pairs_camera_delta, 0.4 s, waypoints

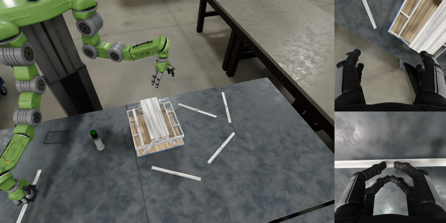R -714 443 1035, 0 63 77, 0 -77 63, 13, tips 18 -14 146, 18 14 146, -18 5 146, -18 -6 146. L -26 -211 1284, 0 62 78, -70 56 -45, 126, tips 18 74 147, 18 -74 147, -18 -74 147, -18 74 147. Base. Camera 1909, 0 -62 -78

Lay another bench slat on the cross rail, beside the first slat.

R: position x=+70 y=-57 z=+22 rotation rx=+0.7 ry=-17.8 rz=-21.9 grip=-13 thumb thumb_x=+0 thumb_y=+10 thumb_z=-5 index index_x=+0 index_y=-16 index_z=-6 middle middle_x=+0 middle_y=-14 middle_z=-7 ring ring_x=+0 ring_y=+15 ring_z=-7 | L: position x=+1 y=+0 z=+1 rotation rx=-0.1 ry=-0.1 rz=+0.0 | base forward=+0 left=+0 turn_left=+0.0
